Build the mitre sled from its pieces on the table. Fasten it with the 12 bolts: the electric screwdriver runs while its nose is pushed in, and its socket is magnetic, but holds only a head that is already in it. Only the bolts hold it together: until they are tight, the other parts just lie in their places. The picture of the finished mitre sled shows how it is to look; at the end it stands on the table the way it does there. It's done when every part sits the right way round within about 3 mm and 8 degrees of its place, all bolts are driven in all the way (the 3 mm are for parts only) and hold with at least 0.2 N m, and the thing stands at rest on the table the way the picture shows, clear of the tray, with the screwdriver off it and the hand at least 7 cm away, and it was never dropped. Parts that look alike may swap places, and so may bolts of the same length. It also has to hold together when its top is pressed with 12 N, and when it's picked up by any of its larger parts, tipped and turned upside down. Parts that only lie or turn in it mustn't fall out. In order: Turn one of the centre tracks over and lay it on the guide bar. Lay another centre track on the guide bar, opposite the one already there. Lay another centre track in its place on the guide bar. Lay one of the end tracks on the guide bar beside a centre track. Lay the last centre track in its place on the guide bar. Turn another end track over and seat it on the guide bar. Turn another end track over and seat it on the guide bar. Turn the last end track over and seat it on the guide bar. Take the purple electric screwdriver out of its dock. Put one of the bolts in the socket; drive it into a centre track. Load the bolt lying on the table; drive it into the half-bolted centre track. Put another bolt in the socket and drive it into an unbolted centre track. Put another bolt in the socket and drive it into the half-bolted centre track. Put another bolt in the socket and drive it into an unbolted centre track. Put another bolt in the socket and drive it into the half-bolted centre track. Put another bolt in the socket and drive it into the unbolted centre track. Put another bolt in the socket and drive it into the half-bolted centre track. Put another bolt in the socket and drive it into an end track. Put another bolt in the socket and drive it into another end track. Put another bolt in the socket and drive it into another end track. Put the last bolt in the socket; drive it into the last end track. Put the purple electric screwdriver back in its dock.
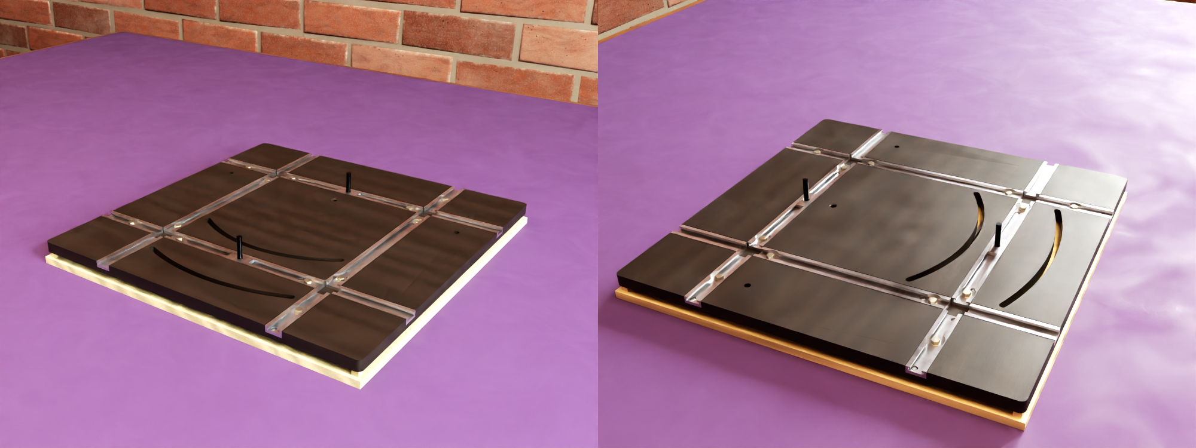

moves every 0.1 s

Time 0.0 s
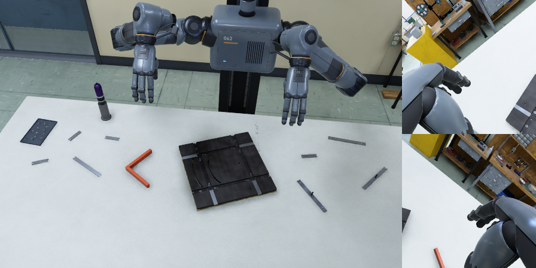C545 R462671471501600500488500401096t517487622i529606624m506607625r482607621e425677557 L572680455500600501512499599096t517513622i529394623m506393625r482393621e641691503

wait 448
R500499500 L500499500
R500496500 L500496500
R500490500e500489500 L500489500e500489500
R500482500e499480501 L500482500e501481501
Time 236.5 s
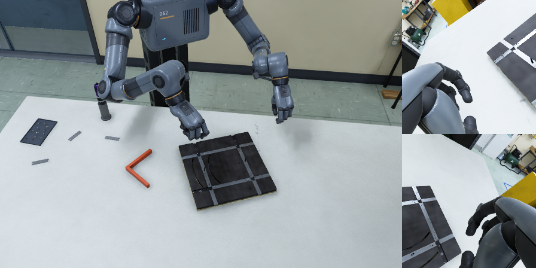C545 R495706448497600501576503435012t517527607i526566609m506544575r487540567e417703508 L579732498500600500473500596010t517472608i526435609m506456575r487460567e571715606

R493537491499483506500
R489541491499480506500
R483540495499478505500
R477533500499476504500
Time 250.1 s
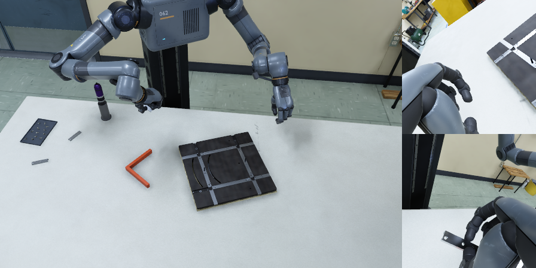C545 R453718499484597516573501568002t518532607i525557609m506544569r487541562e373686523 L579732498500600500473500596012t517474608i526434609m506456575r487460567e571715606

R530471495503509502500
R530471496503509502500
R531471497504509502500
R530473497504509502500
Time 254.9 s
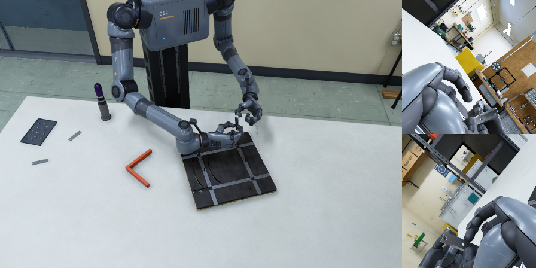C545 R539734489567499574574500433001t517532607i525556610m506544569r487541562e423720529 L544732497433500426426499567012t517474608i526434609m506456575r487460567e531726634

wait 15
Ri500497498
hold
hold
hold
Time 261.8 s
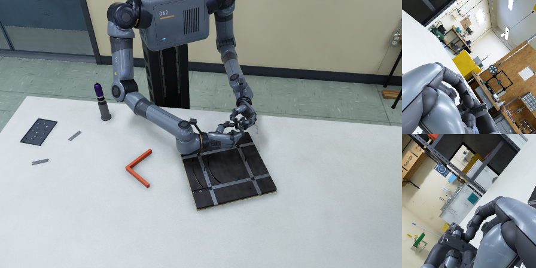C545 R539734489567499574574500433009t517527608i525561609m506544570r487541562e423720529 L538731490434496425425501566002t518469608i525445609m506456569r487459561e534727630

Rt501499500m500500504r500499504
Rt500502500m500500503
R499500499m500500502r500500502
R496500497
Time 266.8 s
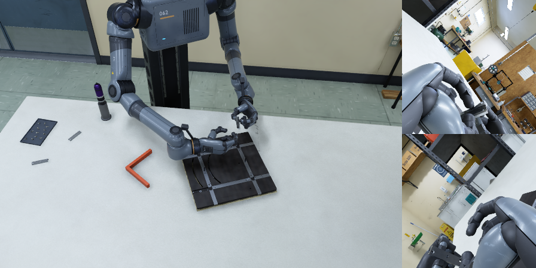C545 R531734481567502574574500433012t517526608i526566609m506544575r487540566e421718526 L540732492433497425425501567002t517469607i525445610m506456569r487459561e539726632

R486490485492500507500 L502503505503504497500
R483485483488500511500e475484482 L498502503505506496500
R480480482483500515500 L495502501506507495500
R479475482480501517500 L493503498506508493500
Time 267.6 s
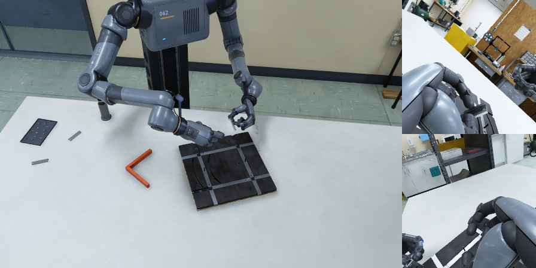C545 R514718465551568553573500431012t517526608i526566609m506544575r487540566e400698510 L534736492420524445444501583002t517469607i525445610m506456569r487459561e543726629

R480474485479502520500 L490502496506509491500
R480473485480502520500 L490502496505510491500
R482473484480502520500 L490503497505510491500
R482474483480502520500 L490503497505510491500
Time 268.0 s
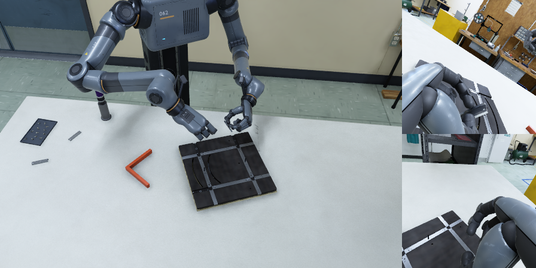C545 R504707457527593526570500429012t517526608i526566609m506544575r487540566e395684503 L529738492417539460457501590002t517469607i525445610m506456569r487459561e549725624

R482477485481502519500 L490502497505510490500
R485480487484502517500 L489502497504510490500
R489484490487502514500 L489503496504509490500
R492490493491501509500 L489503496504509490500
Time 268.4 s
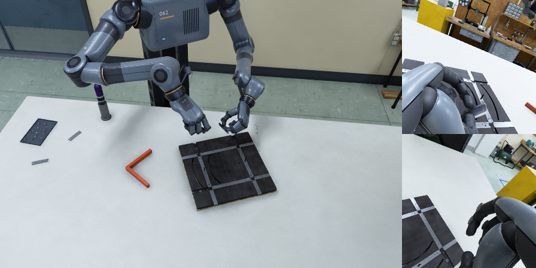C545 R497699451505600504568500426012t517526608i526566609m506544575r487540566e396675499 L524740491419553475470500595002t517469607i525445610m506456569r487459561e555724617

R495494496495500505500 L489503497503510490500
R498497498498500503500 L488503497503511490500
L488502496502512489500
R500500500 L489502496502513489500e510494478
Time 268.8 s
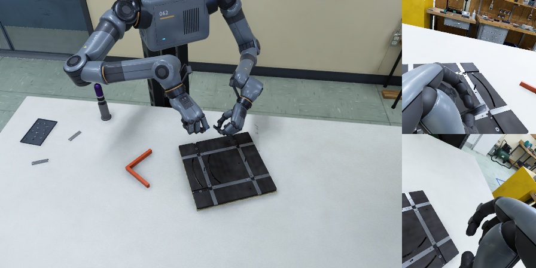C545 R496698450501600501568500426012t517526608i526566609m506544575r487540566e397673499 L519742490426567491487500599002t517469607i525445610m506456569r487459561e561721609

L489503496502514490500
L488503495501516490500
L488503496500518489500
L487503496499518489500
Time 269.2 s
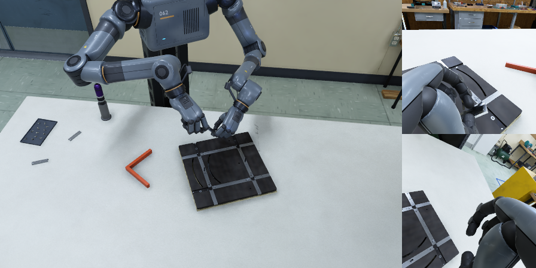C545 R496698450501600501568500426012t517526608i526566609m506544575r487540566e397673499 L514744488438578508513499599002t517469607i525445610m506456569r487459561e566717598

L487503497498517490500
L488503497498517490500
L488503497497518489500
L487503497496518490500
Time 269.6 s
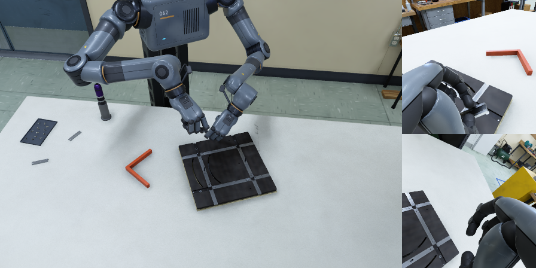C545 R496698450501600501568500426012t517526608i526566609m506544575r487540566e397673499 L510745488455587520539499592002t517469607i525445610m506456569r487459561e568713587

L487503497496518490500
L487504498495518491500
L487504498494518491500
L487504498494517491500
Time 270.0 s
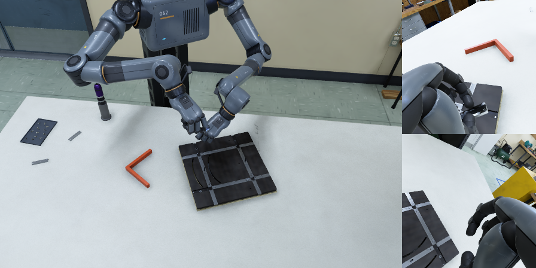C545 R496698450501600501568500426012t517526608i526566609m506544575r487540566e397673499 L504748487474594522562499578002t517469607i525445610m506456569r487459561e567709578

L487503498493517492500
L488504499493518493500
L488504499493518493500
L488505499492516493500
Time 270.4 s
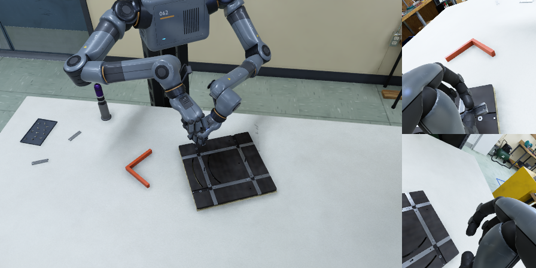C545 R496698450501600501568500426012t517526608i526566609m506544575r487540566e397673499 L499750486490598517581498559002t517469607i525445610m506456569r487459561e565706571

L489506499492515494500
L491508499494512496500
L493510500495509498500
L496511500496506499500
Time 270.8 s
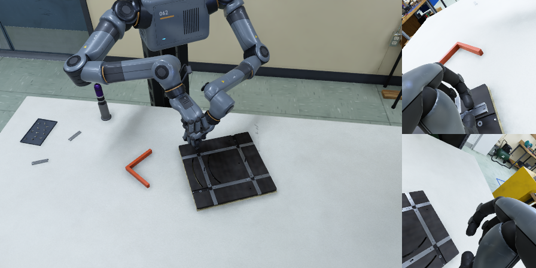C545 R496698450501600501568500426012t517526608i526566609m506544575r487540566e397673499 L496754485498600508590498544002t517469607i525445610m506456569r487459561e563705568

L499512500498503499500
L500508500
L500505500
hold
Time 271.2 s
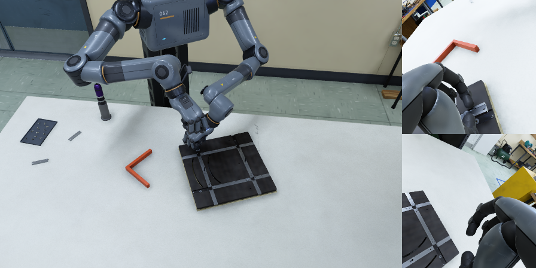C545 R496698450501600501568500426012t517526608i526566609m506544575r487540566e397673499 L496757485498600507590498543002t517469607i525445610m506456569r487459561e562706568

hold
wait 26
L500500501
L500501501500501500500
L500503501
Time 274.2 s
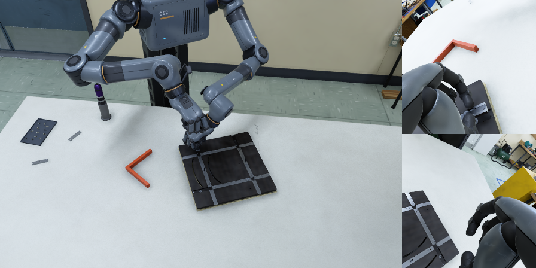C545 R496698450501600501568500426012t517526608i526566609m506544575r487540566e397673499 L496757485498600507591498542002t517469607i525445610m506456569r487459561e562706568

L500504501
L501505502501501500500
L502505502
L501505500
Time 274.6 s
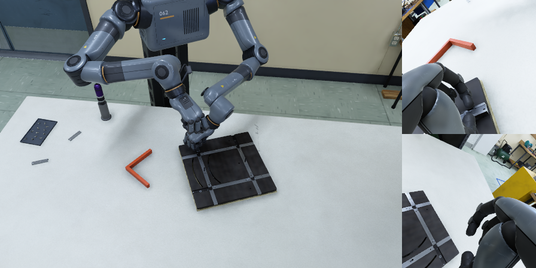C545 R496698450501600501568500426012t517526608i526566609m506544575r487540566e397673499 L497760486499600508591498541002t517469607i525445610m506456569r487459561e562706568

L500505500
L500505500
L500505500
L500505500
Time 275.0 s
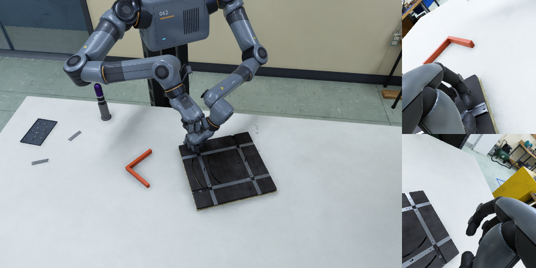C545 R496698450501600501568500426012t517526608i526566609m506544575r487540566e397673499 L497762486499600508591498541001t517468607i525445610m506456569r487459561e561707568

L500504500t501496499
L500503501t500497499i500504498
L500500500t500498500
L501499500
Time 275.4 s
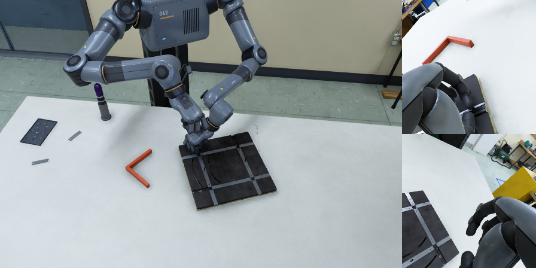C545 R496698450501600501568500426012t517526608i526566609m506544575r487540566e397673499 L496762486499600508591498541000t518466607i525446609m506456569r487459561e561707568

hold
Lt500499500
Li500503499
hold
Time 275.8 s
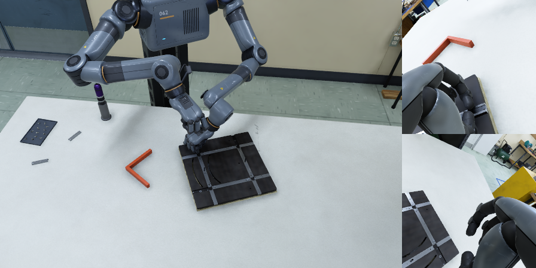C545 R496698450501600501568500426012t517526608i526566609m506544575r487540566e397673499 L496762486499600508591498541000t518465607i525447609m506456569r487459561e561707568

hold
Lt500499500i500503499
Li500503499
Lt500499500
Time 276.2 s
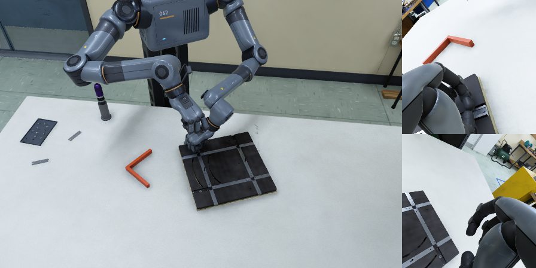C545 R496698450501600501568500426012t517526608i526566609m506544575r487540566e397673499 L497762486499600508591498541000t518464607i524449608m506456569r487459561e561707568

Lt500499500
Li500501499
Lt500499500i500501500
Lt500499500
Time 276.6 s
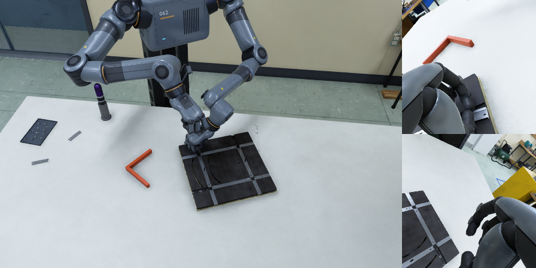C545 R496698450501600501568500426012t517526608i526566609m506544575r487540566e397673499 L497762486499600508591498541000t518464607i524451608m506456569r487459561e561707568

Li500501500
Lt500499500
Lt500498500
hold
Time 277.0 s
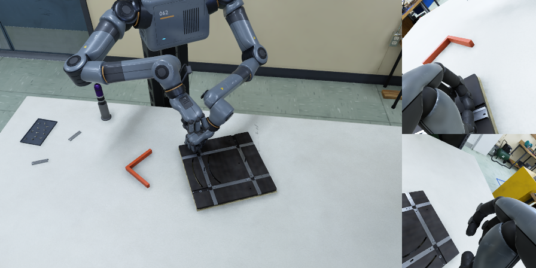C545 R496698450501600501568500426012t517526608i526566609m506544575r487540566e397673499 L497762486499600508591498541000t518463607i524451608m506456569r487459561e561707568

Li500502500
hold
Li500502499
Lt500498500
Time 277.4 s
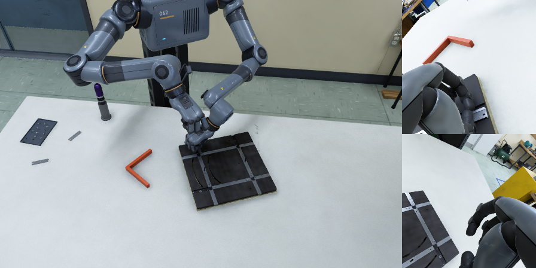C545 R496698450501600501568500426012t517526608i526566609m506544575r487540566e397673499 L497762486499600508591498541000t517463607i524451608m506456569r487459561e561707568

Li500502499
Li500501500
hold
Lt501498500
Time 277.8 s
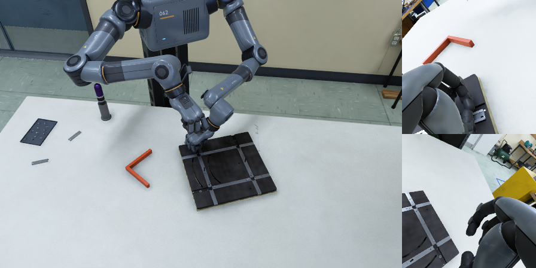C545 R496698450501600501568500426012t517526608i526566609m506544575r487540566e397673499 L497762486499600508591498541000t517461607i524452608m506456569r487459561e561707568

hold
Li500500499
hold
hold
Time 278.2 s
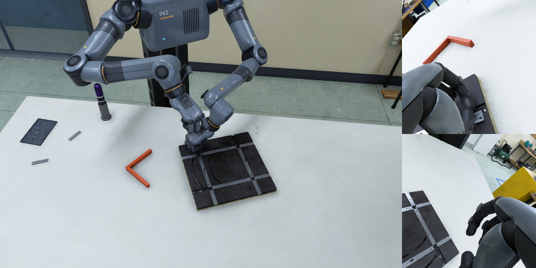C545 R496698450501600501568500426012t517526608i526566609m506544575r487540566e397673499 L497762486499600508591498541000t517460607i524451608m506456569r487459561e561707568

hold
hold
hold
hold
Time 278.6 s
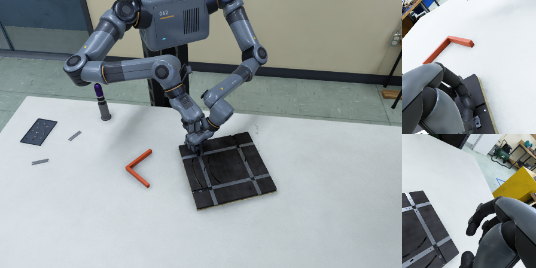C545 R496698450501600501568500426012t517526608i526566609m506544575r487540566e397673499 L497762486499600508591498541000t517460607i524451608m506456569r487459561e561707568

hold
hold
hold
hold
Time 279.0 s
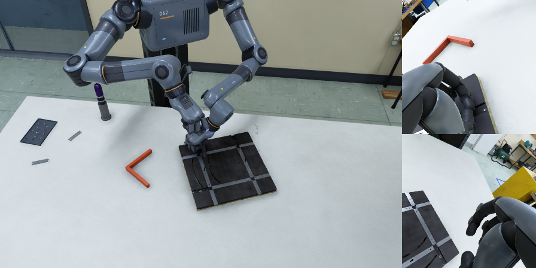C545 R496698450501600501568500426012t517526608i526566609m506544575r487540566e397673499 L497762486499600508591498541000t517460607i524451608m506456569r487459561e561707568

hold
hold
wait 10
L500500499
L501501499
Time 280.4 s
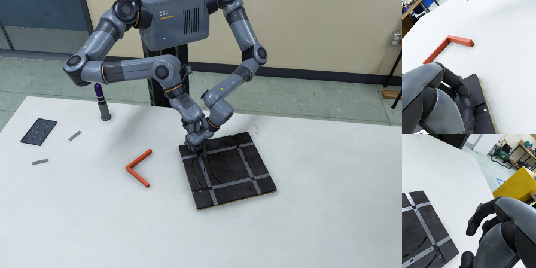C545 R496698450501600501568500426012t517526608i526566609m506544575r487540566e397673499 L497762485499600508591498541000t517460607i524451608m506456569r487459561e561707568

hold
L500501500t500500499i500500499
Lt500504500i501494500m500500502r500500502
Lt500510500i501488501m500500505r500501505
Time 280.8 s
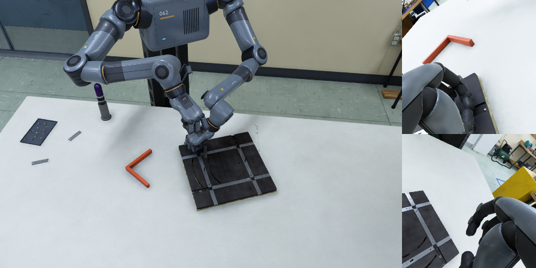C545 R496698450501600501568500426012t517526608i526566609m506544575r487540566e397673499 L497763485499600508591498541000t517462607i524448608m506456570r487459562e561707568

Lt499511502i501486502m500500506
L500501500t500509501i501490501r500501504
Li501493501
Lt500503500r500500501
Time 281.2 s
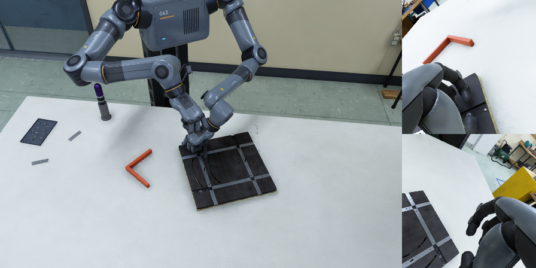C545 R496698450501600501568500426012t517526608i526566609m506544575r487540566e397673499 L497763485498600508591498541009t517471607i526436609m506456575r487460567e561707568

Lt500502500i500496500
Lt500502500
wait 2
Lt500498500i500502500m500500498r500500498
Lm500500497r500500497
Le497504503
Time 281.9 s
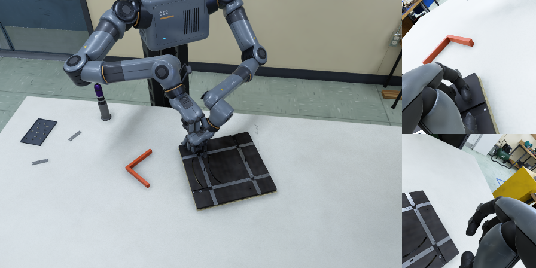C545 R496698450501600501568500426012t517526608i526566609m506544575r487540566e397673499 L497763485499600508591498541009t517471607i526435608m506456573r487460565e561707568

Lm500500497r500500497
Lm500500497
Lm500500497r500499498
Lt500499500i500501500
Lr500499499
hold
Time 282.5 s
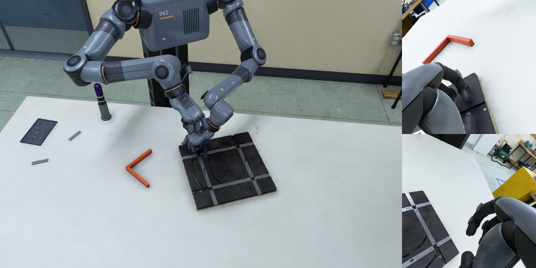C545 R496698450501600501568500426012t517526608i526566609m506544575r487540566e397673499 L497763485499600508591498541007t518470607i526436608m506456569r487459562e560708569

hold
hold
hold
Lm500500501
Lt500501501r500500501
hold
Lm500500501r500501502
Li500499501m500500502
hold
Lt500501500m500500502r500500501
Lr500500501
Lm500500501
Lm500500501r500500501
Lr500500501
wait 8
Li500501500
Lm500500499
Lr500500499
hold
